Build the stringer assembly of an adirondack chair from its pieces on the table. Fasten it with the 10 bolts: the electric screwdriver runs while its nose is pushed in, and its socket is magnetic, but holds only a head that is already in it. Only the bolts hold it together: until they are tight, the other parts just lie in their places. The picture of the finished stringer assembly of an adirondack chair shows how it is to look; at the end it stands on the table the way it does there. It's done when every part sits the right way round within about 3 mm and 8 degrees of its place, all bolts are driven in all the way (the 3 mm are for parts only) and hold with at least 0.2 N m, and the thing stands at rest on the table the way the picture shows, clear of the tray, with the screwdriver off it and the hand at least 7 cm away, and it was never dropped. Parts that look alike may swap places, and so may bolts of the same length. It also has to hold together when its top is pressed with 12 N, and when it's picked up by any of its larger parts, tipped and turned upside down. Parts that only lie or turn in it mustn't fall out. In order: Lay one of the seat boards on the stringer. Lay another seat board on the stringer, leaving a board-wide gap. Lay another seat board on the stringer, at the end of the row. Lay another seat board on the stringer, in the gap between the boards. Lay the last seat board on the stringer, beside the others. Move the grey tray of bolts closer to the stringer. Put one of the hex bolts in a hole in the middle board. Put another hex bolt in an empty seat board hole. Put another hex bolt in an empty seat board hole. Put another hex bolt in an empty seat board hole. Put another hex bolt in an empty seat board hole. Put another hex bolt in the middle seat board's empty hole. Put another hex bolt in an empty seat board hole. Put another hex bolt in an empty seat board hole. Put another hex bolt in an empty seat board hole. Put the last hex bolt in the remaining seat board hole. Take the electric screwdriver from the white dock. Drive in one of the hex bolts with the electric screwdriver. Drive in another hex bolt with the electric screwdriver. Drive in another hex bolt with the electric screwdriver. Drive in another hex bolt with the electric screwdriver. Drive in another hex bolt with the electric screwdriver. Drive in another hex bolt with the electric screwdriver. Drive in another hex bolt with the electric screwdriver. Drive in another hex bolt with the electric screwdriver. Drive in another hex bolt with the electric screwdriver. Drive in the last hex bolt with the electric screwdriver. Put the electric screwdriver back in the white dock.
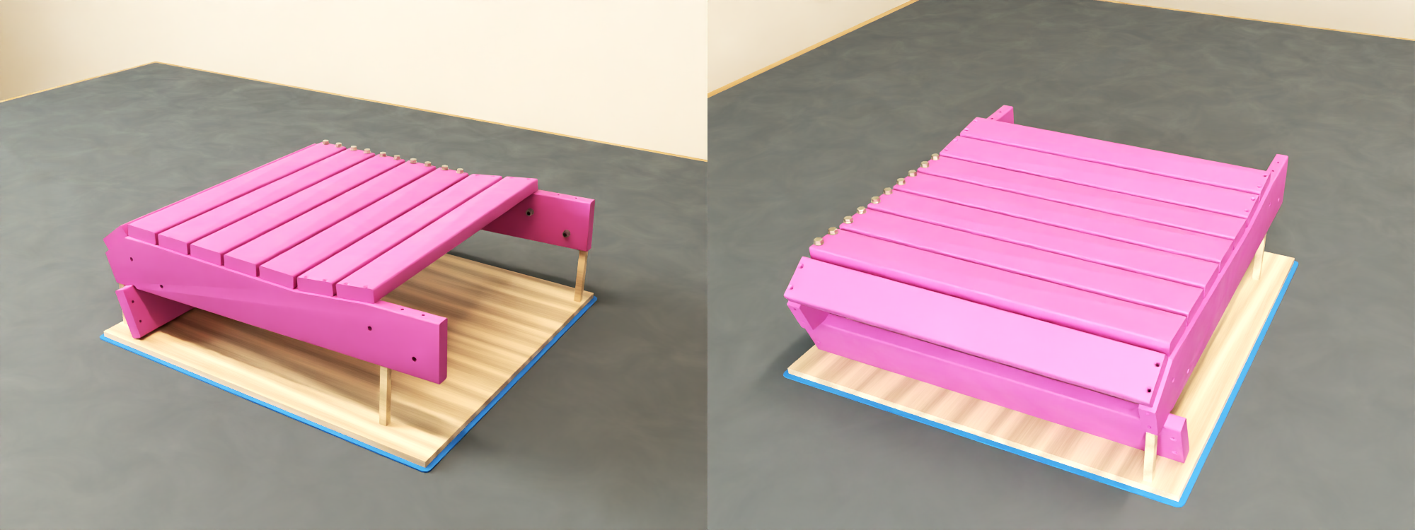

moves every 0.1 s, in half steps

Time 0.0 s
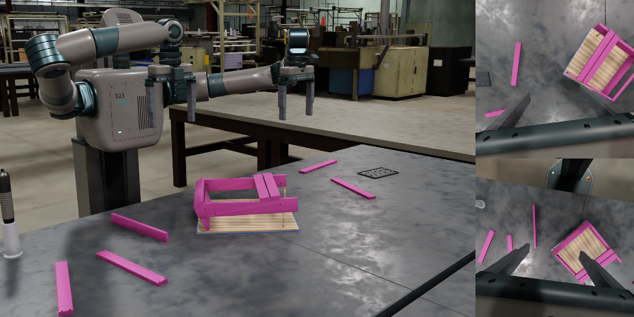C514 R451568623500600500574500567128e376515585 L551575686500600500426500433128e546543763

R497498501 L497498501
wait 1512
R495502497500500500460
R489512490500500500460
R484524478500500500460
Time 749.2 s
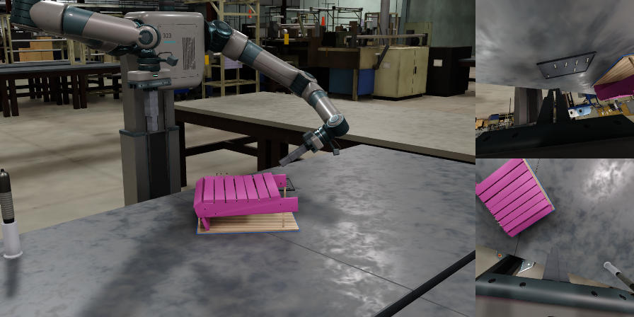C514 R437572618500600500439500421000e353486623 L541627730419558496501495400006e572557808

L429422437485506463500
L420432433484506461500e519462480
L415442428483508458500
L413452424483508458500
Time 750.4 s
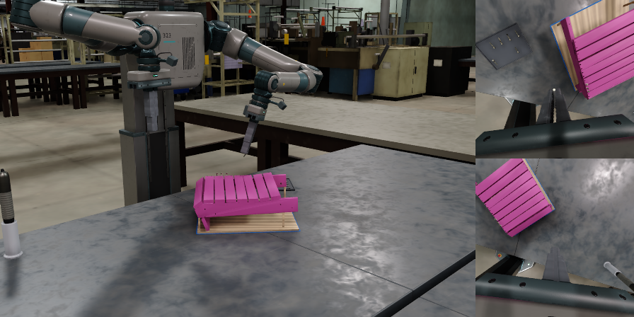C514 R437572617500600500439500421000e353486623 L504608695472595489477482404006e571549772

L415492421493514452500
L414496418495514453500
L415504421495514453500
L417510424496512455500
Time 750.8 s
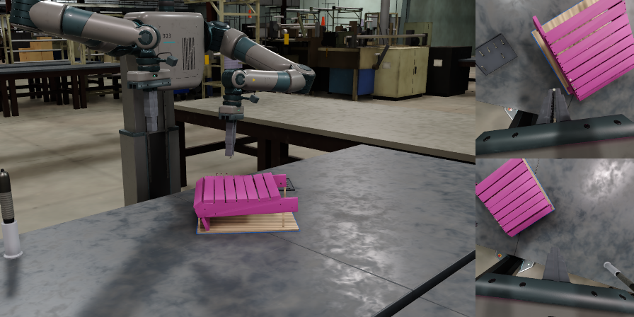C514 R436572617500600500439500421000e353486623 L490608682496599488465488407006e559546744

L423518434497512458500
L433522442497510462500e387488387
L444528451498510468500
L453530460497508474500
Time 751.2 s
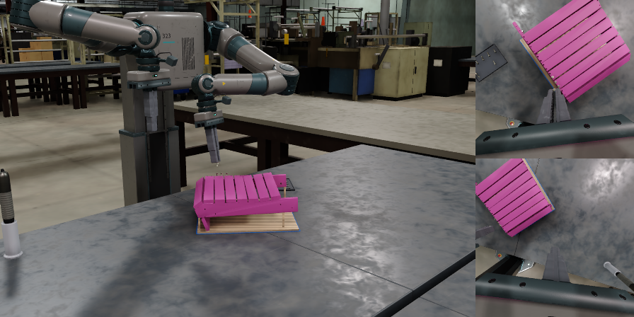C514 R436572617500600500439500421000e353486623 L480611672516598487458495409006e541545725

L467530477
L479526487498504490500
L491518495
hold
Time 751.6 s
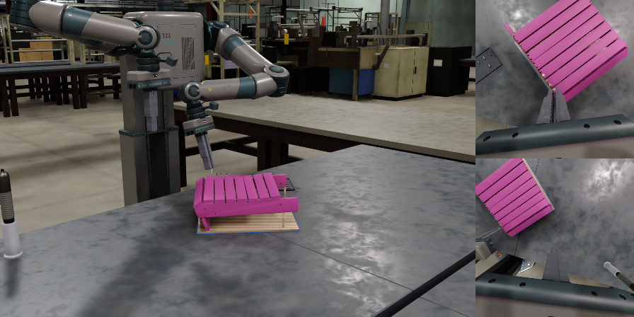C514 R436572617500600500439500421000e353486623 L475616669523596486456498410006e534546720

hold
hold
hold
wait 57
L499502506
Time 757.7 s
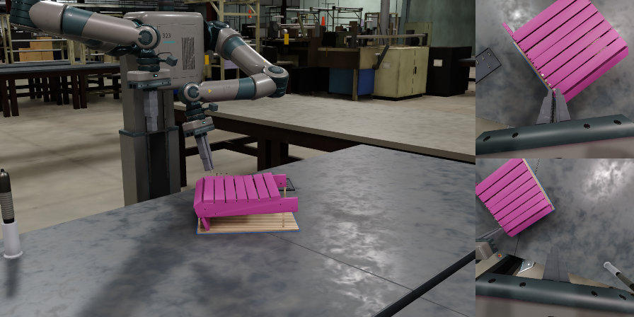C514 R436572617500600500439501421000e353486623 L475617668523596486455498411006e533546720

L500506509
L500508509
L501508507
hold
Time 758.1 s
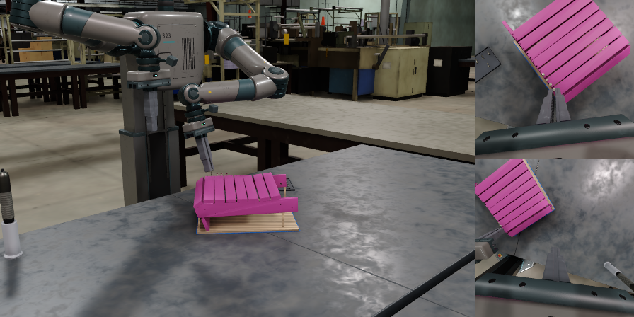C514 R436572617500600500439501421000e353486623 L475618669523596486455498411006e533547720

L500506504
hold
L500506504
L501506503
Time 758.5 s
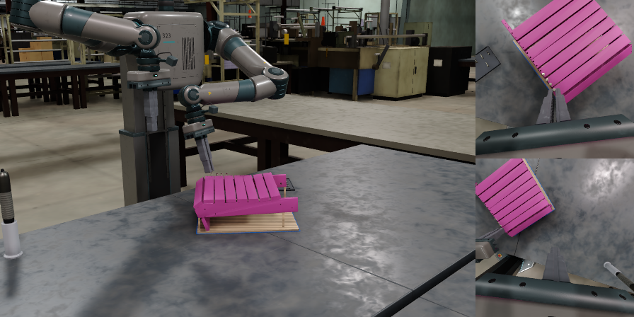C514 R436572617500600500439501421000e353486623 L475619669523596486455498411006e533548721

L501508503
L501498503
hold
hold
